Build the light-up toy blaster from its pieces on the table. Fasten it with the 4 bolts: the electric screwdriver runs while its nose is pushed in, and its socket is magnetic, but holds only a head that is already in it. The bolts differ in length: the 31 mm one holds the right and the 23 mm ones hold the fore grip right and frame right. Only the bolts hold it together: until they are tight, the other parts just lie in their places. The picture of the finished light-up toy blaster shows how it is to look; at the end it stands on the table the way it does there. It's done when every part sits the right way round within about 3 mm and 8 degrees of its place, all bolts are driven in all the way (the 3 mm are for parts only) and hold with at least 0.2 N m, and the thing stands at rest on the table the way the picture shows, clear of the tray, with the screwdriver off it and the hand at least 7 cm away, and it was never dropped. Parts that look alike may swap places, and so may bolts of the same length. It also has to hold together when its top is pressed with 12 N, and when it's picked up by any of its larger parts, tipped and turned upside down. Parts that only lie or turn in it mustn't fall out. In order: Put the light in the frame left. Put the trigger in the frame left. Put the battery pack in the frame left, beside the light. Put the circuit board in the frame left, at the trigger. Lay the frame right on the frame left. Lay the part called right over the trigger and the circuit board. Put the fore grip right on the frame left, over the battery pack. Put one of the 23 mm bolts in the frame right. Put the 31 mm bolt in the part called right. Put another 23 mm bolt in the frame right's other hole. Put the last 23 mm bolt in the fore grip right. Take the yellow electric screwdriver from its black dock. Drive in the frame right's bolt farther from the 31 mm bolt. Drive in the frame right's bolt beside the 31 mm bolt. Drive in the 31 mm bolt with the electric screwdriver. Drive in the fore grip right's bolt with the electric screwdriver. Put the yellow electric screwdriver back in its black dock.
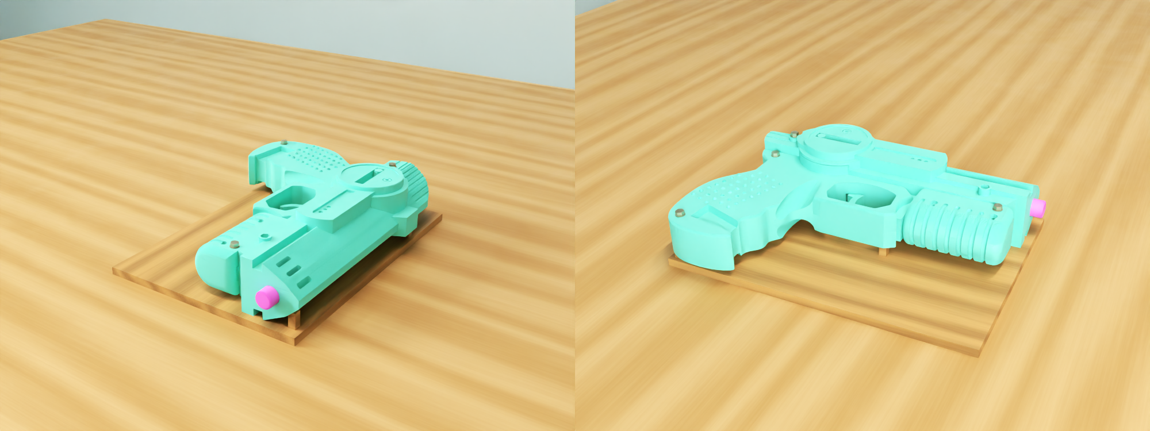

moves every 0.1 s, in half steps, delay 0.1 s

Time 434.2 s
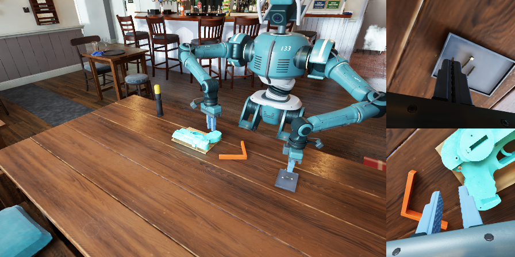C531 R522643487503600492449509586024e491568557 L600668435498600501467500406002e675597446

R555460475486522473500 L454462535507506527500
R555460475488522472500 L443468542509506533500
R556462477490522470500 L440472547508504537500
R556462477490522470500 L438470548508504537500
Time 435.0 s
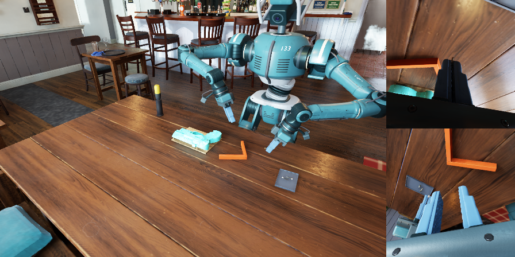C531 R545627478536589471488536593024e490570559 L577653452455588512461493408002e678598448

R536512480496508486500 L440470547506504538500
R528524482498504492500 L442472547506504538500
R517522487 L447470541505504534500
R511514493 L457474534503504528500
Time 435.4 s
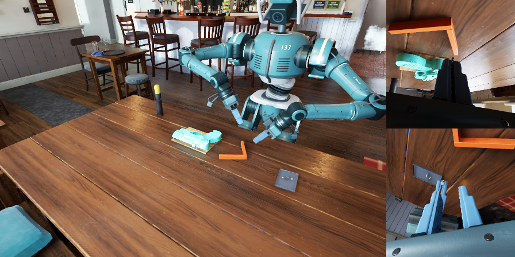C531 R553629473543584466498539592024e492573555 L564646462433572518461486409002e678602450

R505508497 L470482527503502520500
L482490517502500514500
L492496508
hold
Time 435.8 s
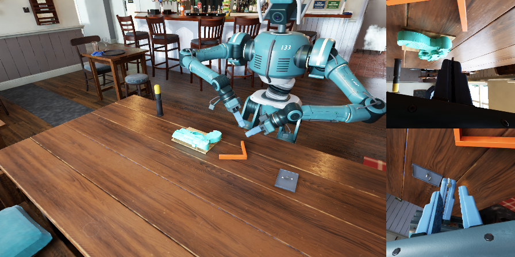C531 R555631472543584466498539592024e492574554 L557642468423560520462482409002e677606451

hold
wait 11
R500500500500500500490
R502504499
R504508499499500498500
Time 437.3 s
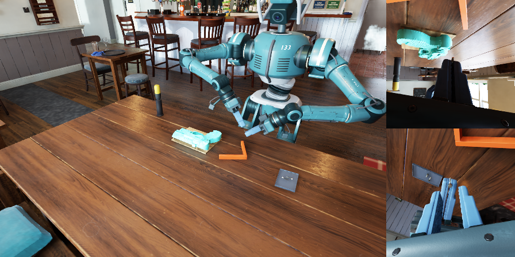C531 R555631472543584466498539592024e492574554 L557642468422559520462481409002e677606452

R509514495
R512518491499500498500
R514522490499500498500
R512520492
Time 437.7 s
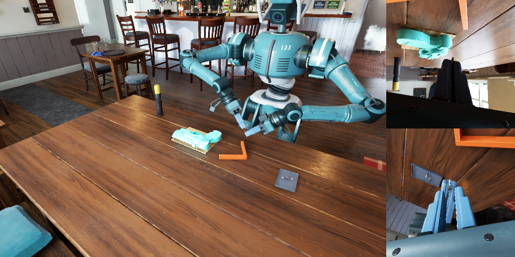C531 R556633471544583465498539592014e493576552 L557642468422559520462481409002e677606452

R507514494
R503508495
hold
R500500500
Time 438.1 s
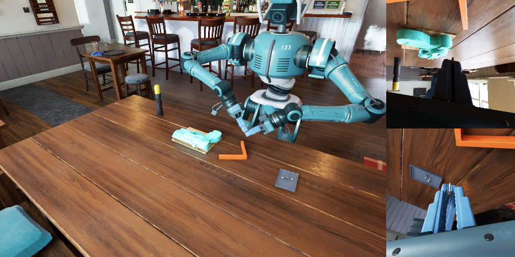C531 R558637470544583465498540592014e494578551 L557642468422559520462481409002e677606452

R501500502498500501486
R500500500
hold
hold
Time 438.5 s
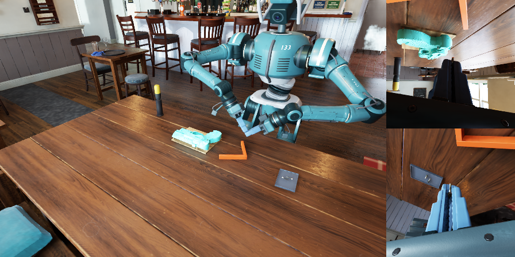C531 R558637470544582464498540591007e494578551 L557642468422559520462481409002e677606452

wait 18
L500500500500502500515
L500500500500502500510
hold
hold
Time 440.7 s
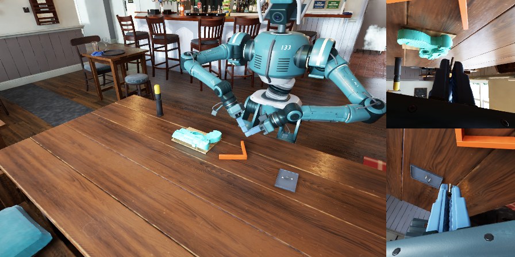C531 R558637470544583464498540591006e494578551 L557642468422559521462481409011e676606452

L502498499
L506494498
L514488496
L527480493
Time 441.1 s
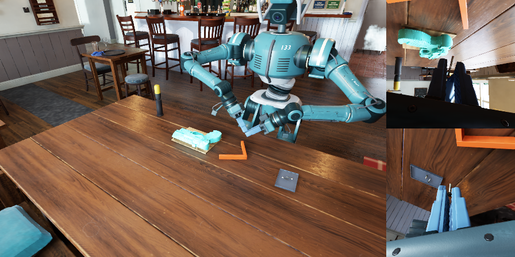C531 R558637470544583464498540592006e494578551 L558641468422559521462482410012e677606451

R495500503502502499500 L536476488499500498510
R485502506507504502500 L543480482498500492500
R472504510512508507500 L545488473494502487500
R455508516517514510500 L543504466491504482500
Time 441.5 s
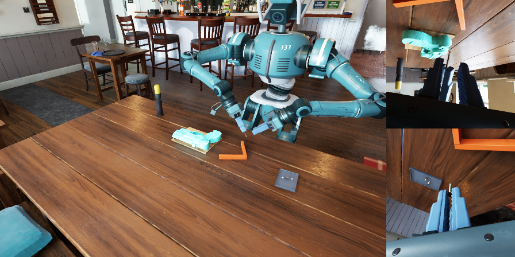C531 R556637471542584466500537593006e494577551 L566637465424562520461482410022e683601451

R442510522522518513500 L537520459489504476500
R433512527525520514500 L532532456488504470500
R430512525525520516500 L531536454487506468500
R430512525524522518500 L531538454487506466500
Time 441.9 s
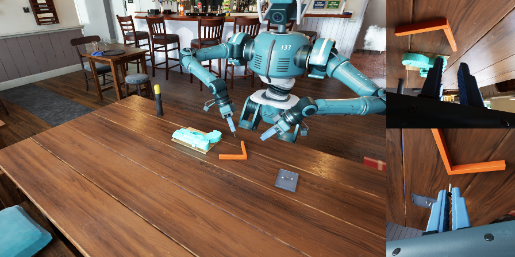C531 R544639475530592475510523597006e493573553 L573641456438576517455482413022e685597450

R430510525524522518500 L531538454489506466500
R428510526524524518500 L531536452489506466500
R428512526522524519500 L533536452489506466500
R430512525520524520500e501478498 L533536452487506466500
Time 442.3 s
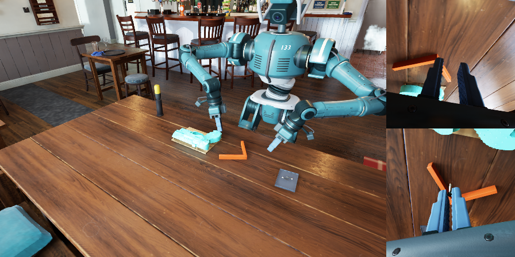C531 R529641480515598488524508597006e492569554 L580650447459590512447487416022e680595448

R434514524520522520500 L533536452489506466500
R442518522515518519500 L533534452489508466500
R455524518512514513500 L531534454489508466500
R470524512508510508500 L526528460490506470500
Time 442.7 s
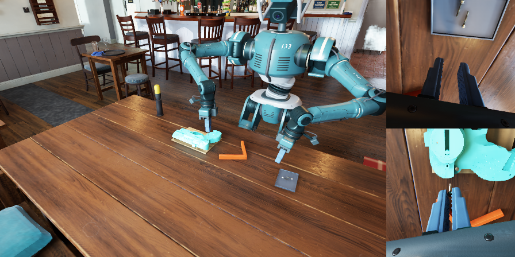C531 R516645485500600499538501593006e493566553 L588658436483598506440494420022e673594446

R485526506505506505500 L522522467493504475500
R494520502 L517516477495504483500
R500512500 L511510487497502490500
R500506500 L505504495
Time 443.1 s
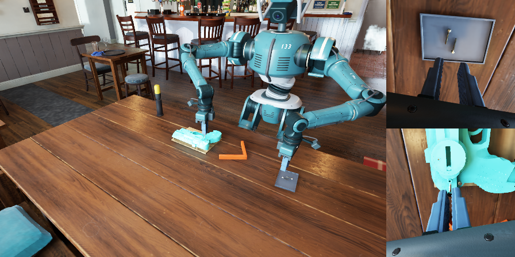C531 R513649486498600502541499591006e493568552 L592662430499600502437501422022e666594444

hold
L500500500
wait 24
R500504500499500502500
R500506500497500503500
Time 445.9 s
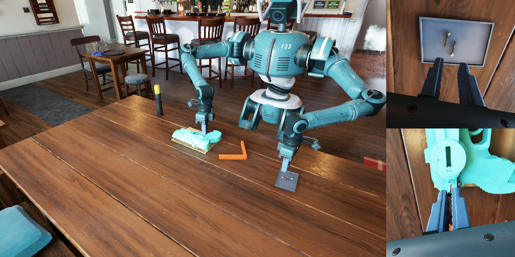C531 R513650486498600502541499591006e493568552 L593663430500600501437501422022e666594444

R500508500
R500510500498500501500
R500510500498500501500
R500508500
